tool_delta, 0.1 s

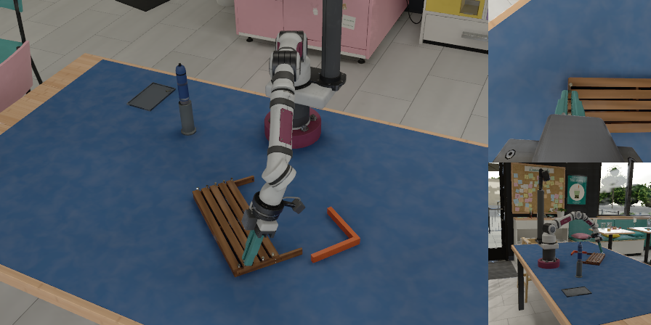R -52 1083 1031, -32 94 -8, -30 -2 95, 6. Camera 1130, -3 61 79, 100 6 0

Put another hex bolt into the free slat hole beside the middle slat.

R499500503501501500494
